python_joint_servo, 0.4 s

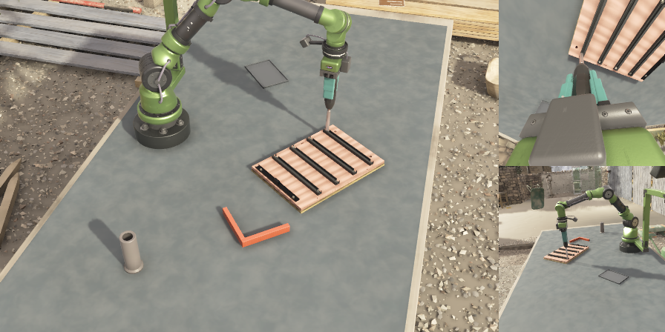R joints -31 37 -29 74 -8 89 -21, 486 110 168, -2 1 -100, -7 -100 0, 30. Camera 716 -1380 1203, -23 71 -66, 96 29 -2
arm.servo_j([-0.536, 0.650, -0.511, 1.285, -0.136, 1.546, -0.366])
arm.gripper.move(0.030)

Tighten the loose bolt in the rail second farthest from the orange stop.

arm.servo_j([-0.530, 0.644, -0.505, 1.278, -0.146, 1.557, -0.392])
arm.gripper.move(0.000)
